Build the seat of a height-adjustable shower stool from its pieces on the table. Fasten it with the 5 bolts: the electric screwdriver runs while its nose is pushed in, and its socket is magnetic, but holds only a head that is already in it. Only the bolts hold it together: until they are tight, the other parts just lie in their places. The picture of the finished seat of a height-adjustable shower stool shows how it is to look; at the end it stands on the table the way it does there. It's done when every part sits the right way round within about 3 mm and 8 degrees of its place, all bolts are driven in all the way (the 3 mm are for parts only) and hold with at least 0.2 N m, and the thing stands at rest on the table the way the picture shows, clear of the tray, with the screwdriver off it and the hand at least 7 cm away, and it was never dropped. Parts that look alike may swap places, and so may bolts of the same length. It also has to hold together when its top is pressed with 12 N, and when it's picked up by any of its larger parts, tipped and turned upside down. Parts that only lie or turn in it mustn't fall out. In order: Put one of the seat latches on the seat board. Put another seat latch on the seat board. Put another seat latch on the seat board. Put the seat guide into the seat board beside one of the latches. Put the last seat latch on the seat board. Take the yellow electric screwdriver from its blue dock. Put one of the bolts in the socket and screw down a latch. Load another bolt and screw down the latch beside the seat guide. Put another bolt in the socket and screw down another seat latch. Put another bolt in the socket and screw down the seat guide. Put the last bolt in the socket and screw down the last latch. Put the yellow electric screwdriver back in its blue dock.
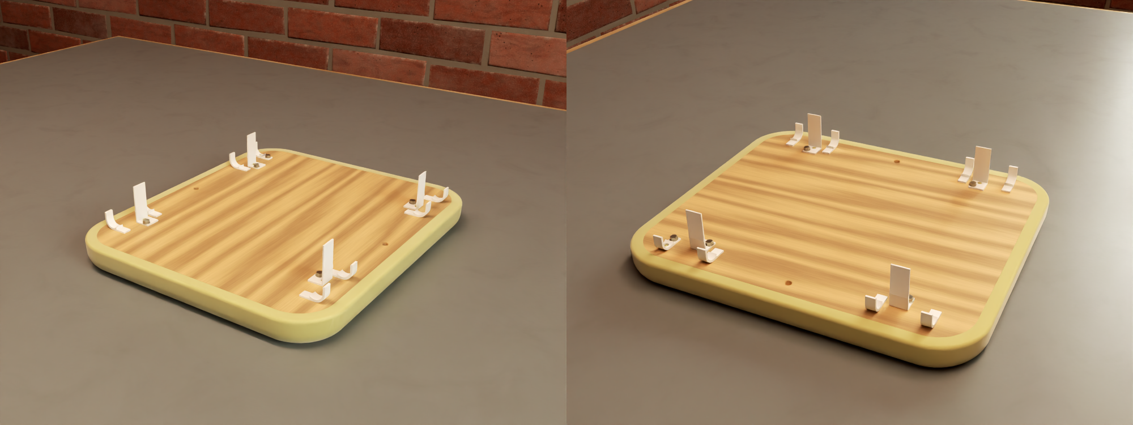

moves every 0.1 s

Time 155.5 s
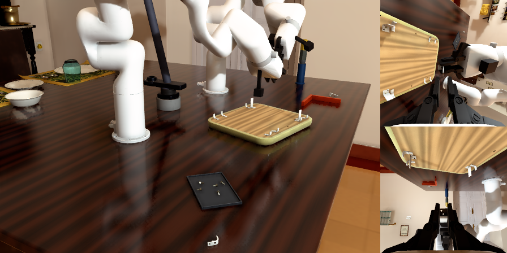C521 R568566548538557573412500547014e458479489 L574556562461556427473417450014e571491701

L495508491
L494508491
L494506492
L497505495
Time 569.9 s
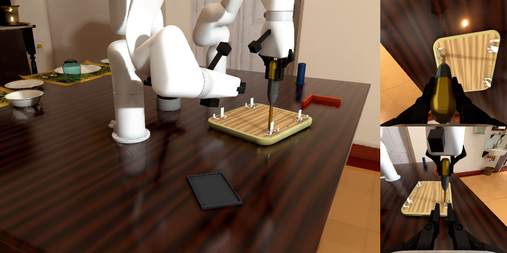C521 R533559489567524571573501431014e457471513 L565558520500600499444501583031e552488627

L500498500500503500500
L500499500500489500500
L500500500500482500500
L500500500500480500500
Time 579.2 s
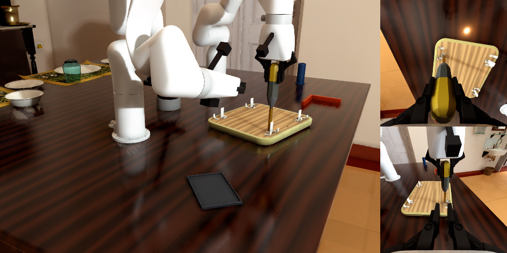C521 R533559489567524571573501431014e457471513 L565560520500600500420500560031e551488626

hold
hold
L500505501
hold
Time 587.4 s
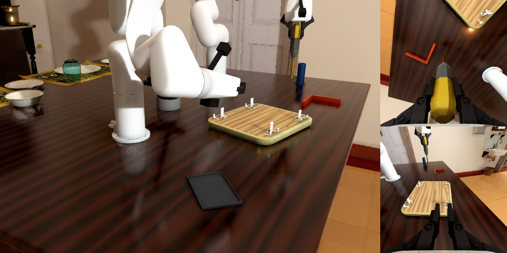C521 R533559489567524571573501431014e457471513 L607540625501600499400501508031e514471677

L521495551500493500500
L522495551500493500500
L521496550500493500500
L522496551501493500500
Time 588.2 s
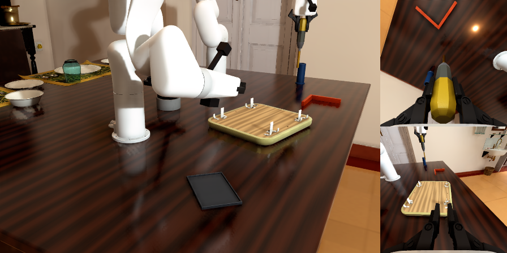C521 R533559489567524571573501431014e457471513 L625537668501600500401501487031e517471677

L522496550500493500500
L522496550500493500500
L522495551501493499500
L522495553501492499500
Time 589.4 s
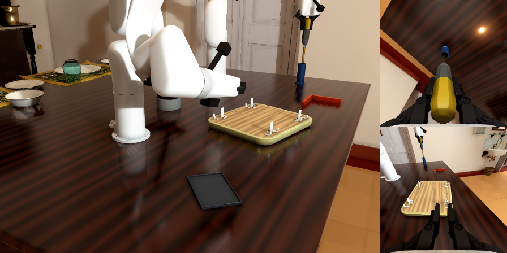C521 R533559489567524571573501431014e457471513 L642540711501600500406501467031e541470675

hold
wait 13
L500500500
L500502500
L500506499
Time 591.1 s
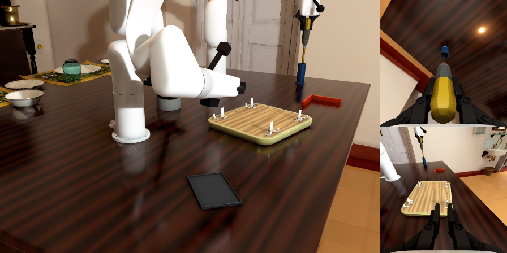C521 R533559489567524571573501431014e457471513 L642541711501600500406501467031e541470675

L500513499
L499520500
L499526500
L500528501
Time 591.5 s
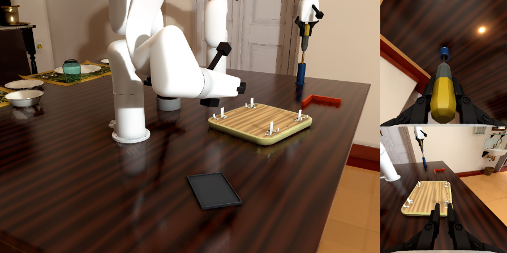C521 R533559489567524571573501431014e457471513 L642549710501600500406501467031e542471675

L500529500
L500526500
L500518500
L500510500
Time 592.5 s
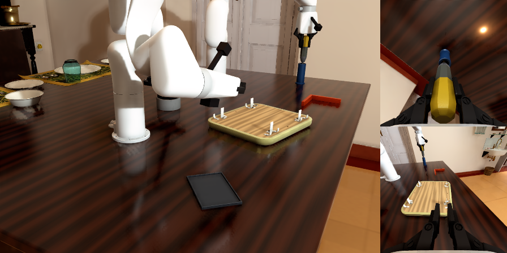C521 R533559489567524571573501431014e457471513 L642561711501600500406501467031e545471674

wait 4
L499500500
L498502499
L498503499
L499503499
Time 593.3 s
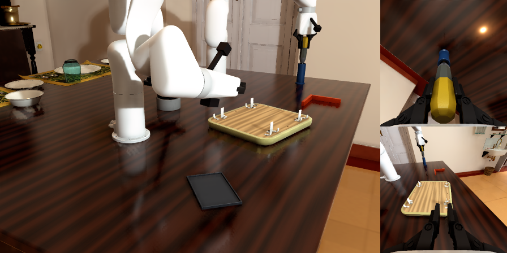C521 R533559489567524571573501431014e457471513 L642563710501600500406501467031e544471674

L500503500
L500504500
L500505500
L500504500
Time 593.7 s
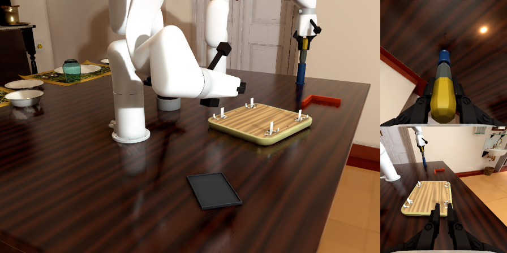C521 R533559489567524571573501431014e457471513 L642565710501600500406501467031e545471674

L499504500
L500503500
L500503500
hold
L499502500
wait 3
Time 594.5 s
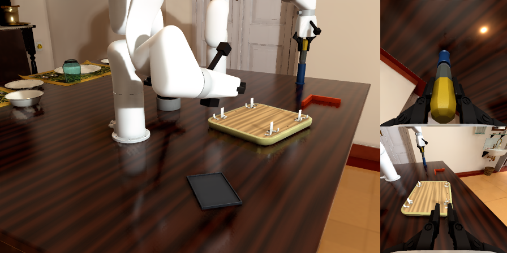C521 R533559489567524571573501431014e457471513 L642566710502600500406502467031e545471674

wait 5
L500502500500500500534
L500503500
hold
hold
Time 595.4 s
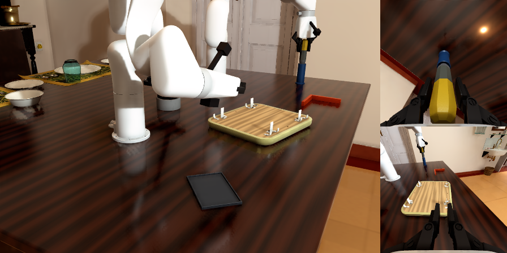C521 R533559489567524571573501431014e457471513 L642567710502600500406502467049e546471674

L500499500500500500500
hold
hold
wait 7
L500499500
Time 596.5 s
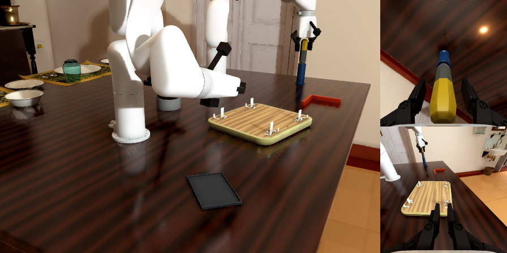C521 R533559489567524571573501431014e457471513 L642567710501600500406502467066e546471674

L500495500
L500488500
L500478500
L499471500
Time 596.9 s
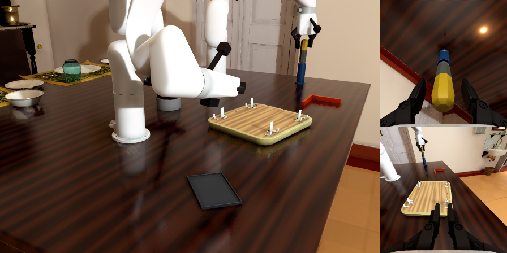C521 R533559489567524571573501431014e457471513 L641562710502600500406502467066e544471675

L500468500
L500470500
L500477500
L500486500
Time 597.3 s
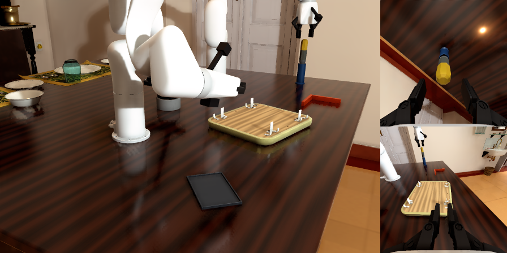C521 R533559489567524571573501431014e457471513 L641549710502600500406502467066e540470675

L499494500
hold
hold
hold
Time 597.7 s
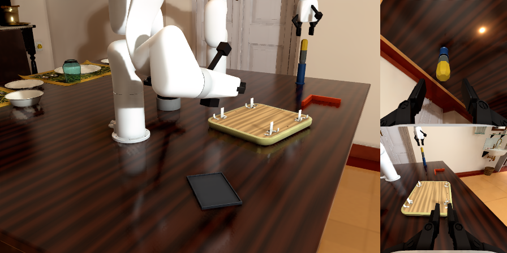C521 R533559489567524571573501431014e457471513 L641548710502600500406502467066e540470675

hold
hold
hold
hold
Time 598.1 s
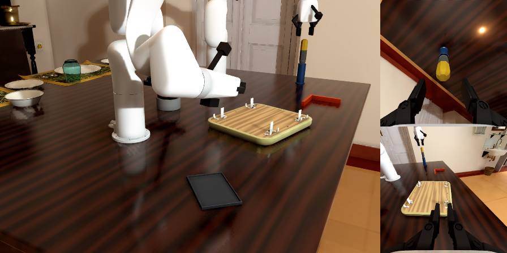C521 R533559489567524571573501431014e457471513 L641548710502600500406502467066e540470675

hold
hold
hold
hold
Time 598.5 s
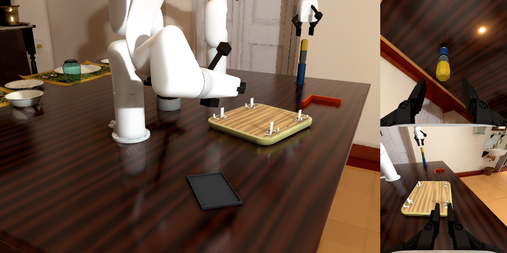C521 R533559489567524571573501431014e457471513 L641548710502600500406502467066e540470675

done
